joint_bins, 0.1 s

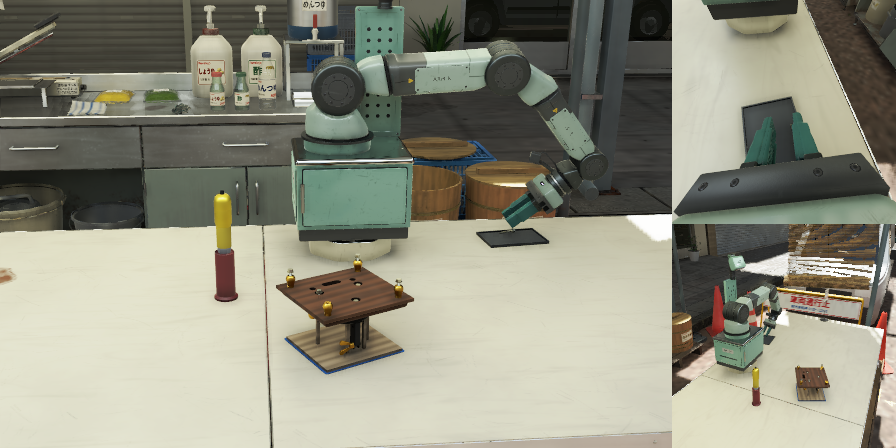R joints -85 78 12 64 -4 89 2, -37 396 50, -9 -77 -64, -99 0 13, 26. Camera 1838 -210 707, -94 9 -33, 9 100 1

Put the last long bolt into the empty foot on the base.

125 131 128 122 126 131 126 70
